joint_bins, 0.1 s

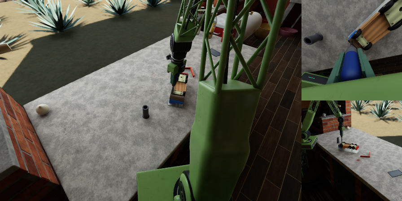R joints 5 22 128 0 30 -42, 625 -46 206, -1 0 -100, 61 -79 -1, 33. Torso joints 580. Base. Head -8 48. Camera 18 184 740, 66 -9 -74, -14 -99 0

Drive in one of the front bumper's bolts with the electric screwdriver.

128 128 128 128 128 128 0 128 128 128 128 128 128
